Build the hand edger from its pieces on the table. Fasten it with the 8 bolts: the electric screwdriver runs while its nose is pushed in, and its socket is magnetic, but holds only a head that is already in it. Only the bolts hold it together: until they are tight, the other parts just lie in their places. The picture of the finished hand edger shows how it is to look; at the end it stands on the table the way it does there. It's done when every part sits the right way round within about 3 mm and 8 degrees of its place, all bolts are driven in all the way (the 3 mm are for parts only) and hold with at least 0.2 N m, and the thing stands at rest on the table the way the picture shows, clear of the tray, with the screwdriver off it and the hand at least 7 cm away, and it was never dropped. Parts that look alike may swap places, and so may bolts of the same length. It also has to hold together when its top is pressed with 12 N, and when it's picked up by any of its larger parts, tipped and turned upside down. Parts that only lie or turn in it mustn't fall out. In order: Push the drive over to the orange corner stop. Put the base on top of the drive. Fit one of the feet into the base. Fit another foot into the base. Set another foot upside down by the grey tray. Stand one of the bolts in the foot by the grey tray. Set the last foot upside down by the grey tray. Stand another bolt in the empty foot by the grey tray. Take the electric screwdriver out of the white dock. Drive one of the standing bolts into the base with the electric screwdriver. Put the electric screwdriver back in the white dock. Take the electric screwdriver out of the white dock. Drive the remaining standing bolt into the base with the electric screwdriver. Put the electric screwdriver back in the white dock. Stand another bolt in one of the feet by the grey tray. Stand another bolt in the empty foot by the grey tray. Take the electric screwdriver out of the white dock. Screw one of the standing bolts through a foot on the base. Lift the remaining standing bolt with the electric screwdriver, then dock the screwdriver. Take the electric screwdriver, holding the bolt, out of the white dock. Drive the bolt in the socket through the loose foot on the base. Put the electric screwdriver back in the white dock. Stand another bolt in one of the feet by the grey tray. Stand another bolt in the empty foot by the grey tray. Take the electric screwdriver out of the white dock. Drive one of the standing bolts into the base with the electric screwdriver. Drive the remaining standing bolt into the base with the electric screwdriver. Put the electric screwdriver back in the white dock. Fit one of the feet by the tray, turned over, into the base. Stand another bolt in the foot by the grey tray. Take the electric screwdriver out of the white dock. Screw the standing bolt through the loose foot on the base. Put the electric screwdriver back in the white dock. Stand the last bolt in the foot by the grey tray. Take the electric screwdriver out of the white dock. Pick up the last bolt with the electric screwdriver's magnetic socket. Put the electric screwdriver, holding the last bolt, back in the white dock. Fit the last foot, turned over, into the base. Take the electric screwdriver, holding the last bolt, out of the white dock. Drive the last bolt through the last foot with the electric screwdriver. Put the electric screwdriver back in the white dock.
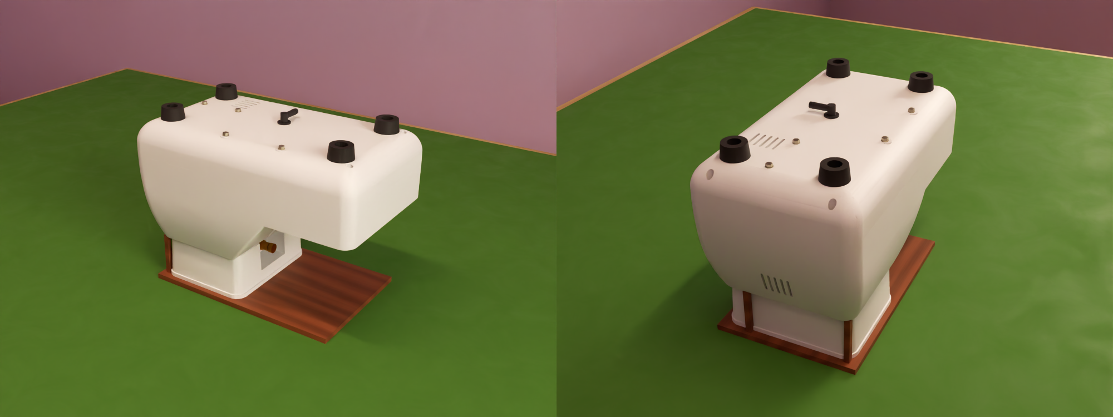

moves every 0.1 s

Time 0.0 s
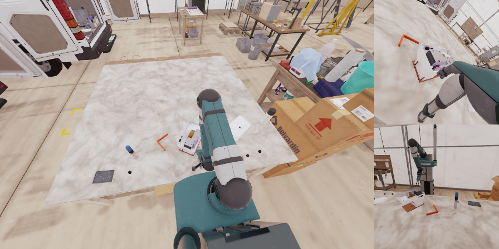C553 R521722335500600500483500599096t515488623i521606624m504606625e523592349

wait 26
Rt500501500i500499500
Rt501511502i497492502m500487500
Rt503539494i495471505m500461491
Rt505552471i497451501m501444468
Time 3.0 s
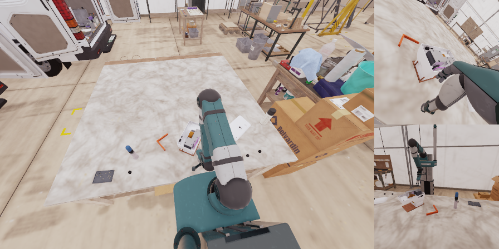C553 R521722335500600500483500599053t517514623i517587628m504578621e523592349

Rt505541456i499453498m502454454
Rm502478460
Rt501503483i500490498
Rt500500494i500497499
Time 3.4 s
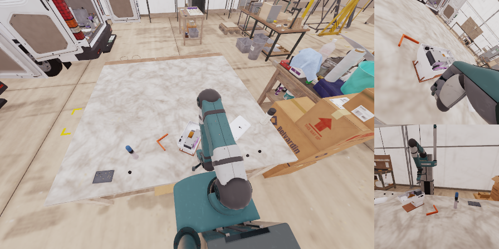C553 R521722335500600500483500599000t521544582i517550625m506544575e523592349

hold
Ri500499500
hold
hold
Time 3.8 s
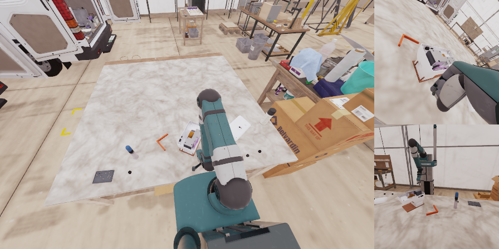C553 R521722335500600500483500599000t521544580i517548624m506544574e523592349

hold
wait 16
R500499503
R498496511
R496492520
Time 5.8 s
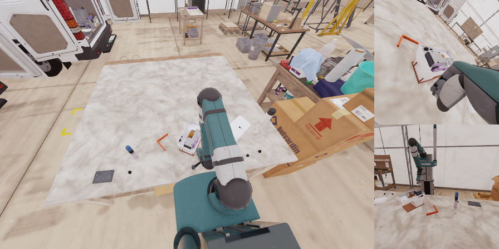C553 R521721337500600500483500599000t521544580i517548625m506544574e523590348

R494488531501500500500
R493486540
R493485544
R493486546501500500500
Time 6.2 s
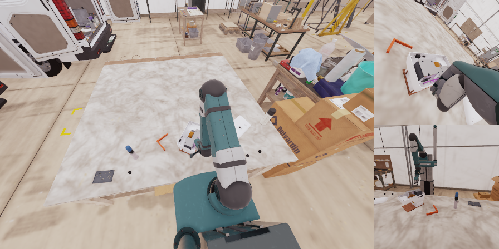C553 R518715356499600501483499599000t521544580i517548625m506544574e524577343

R494489546
R495494546501501500500
R496499547
R497503548501501500500
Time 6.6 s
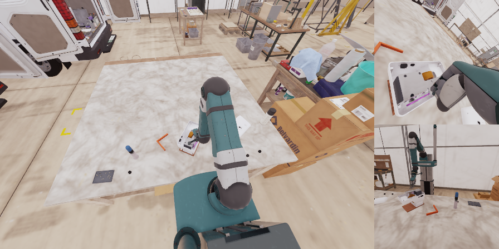C553 R516714376500600502484498599000t521544580i517548625m506544574e525573341

R496506548
R495507548502500500500
R495505547
R495503547
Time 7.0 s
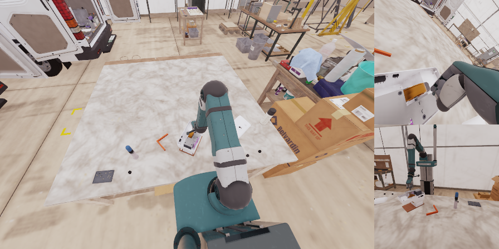C553 R514716397500600503485497599000t521544580i517548625m506544574e526579344

R494504547501501501500
R494505546
R496504543502500500500
R498502539
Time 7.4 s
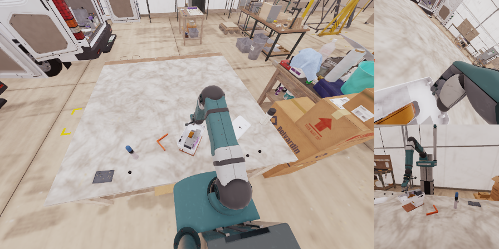C553 R512718416500600504485496599000t521544580i517548625m506544574e525587347

R498501530
R498501520
R499500509
hold
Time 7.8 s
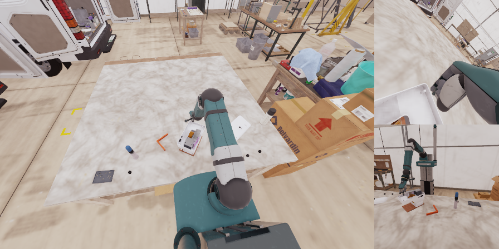C553 R511718424500600505485495599000t521544580i517548625m506544574e525591349

hold
hold
hold
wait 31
R500501500
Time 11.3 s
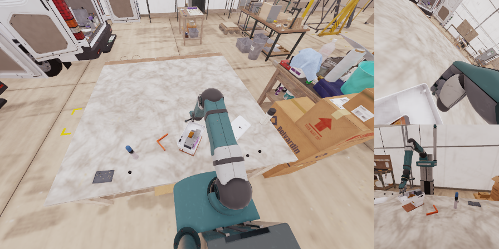C553 R511718424500600505485495599000t521544580i517548625m506544574e525591349

R500509500
R500517499
R500523499
R500524501
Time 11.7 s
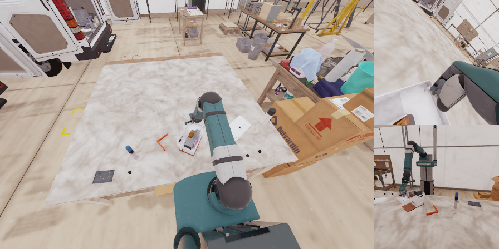C553 R511726423500600505485495599000t521544580i517548625m506544574e525597351

R500523501
R499520500
R495513502
R491506504500499500500
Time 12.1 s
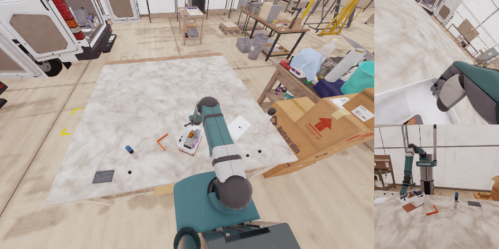C553 R509733424499600505485495599000t521544580i517548624m506544574e525605352

R489501505500498500500
R488500505500498500500
R488500504500498500500
R488499502501498500500
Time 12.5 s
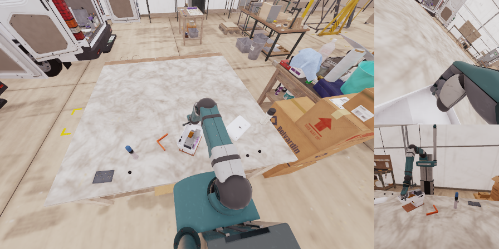C553 R505734426499600505482495598000t521544580i518545624m506544574e522607352

R485492501501498500500
R483493501500497500500
R484497501
R484500499500498500500
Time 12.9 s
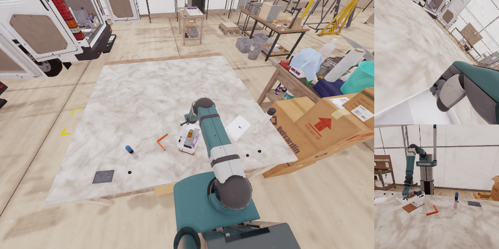C553 R499732426499600505479495598000t521544580i518544623m506544574e519606351

R484500498500497500500i499504502
R483500498500497500500i499505502
R483501498i499506502
R484501499500498500500
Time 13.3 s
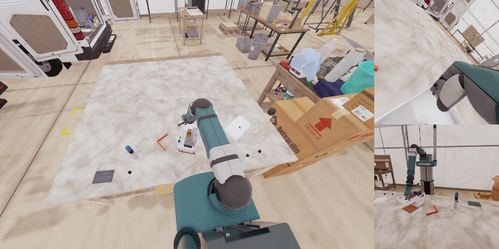C553 R494732425499600505476495597000t521544580i517547624m506544574e516606351

R484501498500497500500
R483501498
R483501498500498500500
R483500498500497500500i499505501
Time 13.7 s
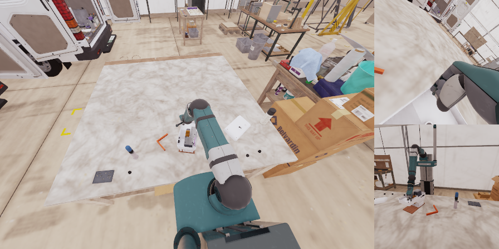C553 R488732424499600504473495596000t521544580i517548625m506544574e514606350

R484500498501497500500
R484501497501497500500
R485501495500498500500
R485501495500498500500i499506502
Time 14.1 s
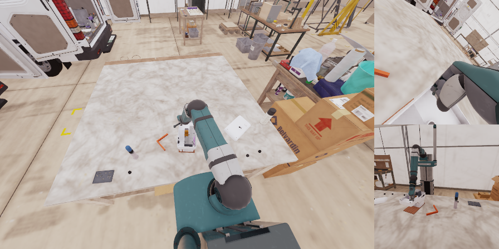C553 R483732423498600505469495595000t521544580i517548625m506544574e511607349

R485501495500498500500
R484500494500497500500i499504501
R484500494500497500500
R485500494500497500500
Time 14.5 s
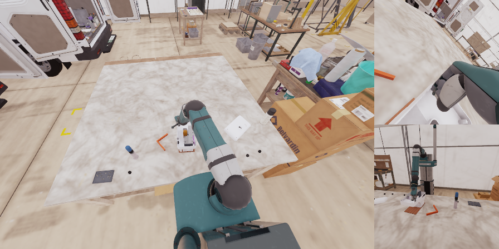C553 R479732421498600505466495594000t521544580i517550625m506544574e509607348

R485500492
R484500491500497500500i500501500
R484501491500497500500
R485501492500498500500
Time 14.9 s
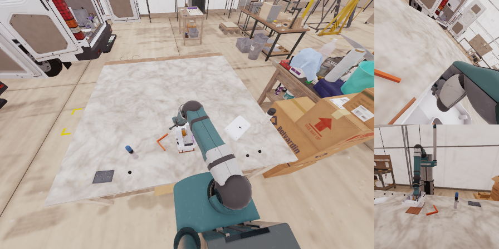C553 R473732418498600505463495593000t521544580i517550625m506544574e506606347

R485500492500498500500
R485500491500497500500
R486500490
R487499489499498500500i500501500
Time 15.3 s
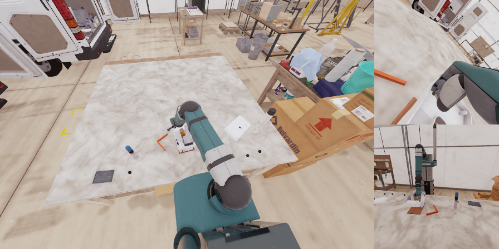C553 R469732415498600505460494592000t521544580i517550625m506544574e503606346

R488500489499497500500
R488500488500497500500
R488500488500497500500
R488500488
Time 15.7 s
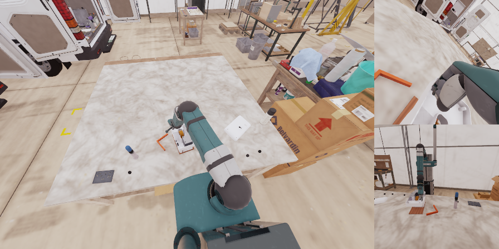C553 R465732412498600505457495590000t521544580i517550625m506544574e501605345

R488500487500497500500i500499500
R489500486
R490500487500498500500i501497499
R490500487499498500500i501495498
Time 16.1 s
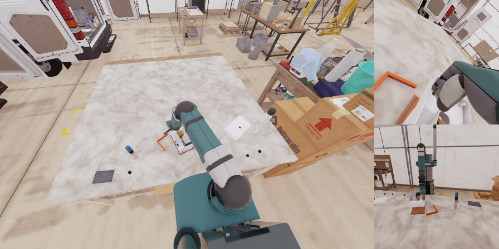C553 R461731407497600505454494589000t521544580i516552626m506544574e498603343

R489501488499497500500i501495498
R489501488500497500500
R493500491i501494498
R498498494i501493498
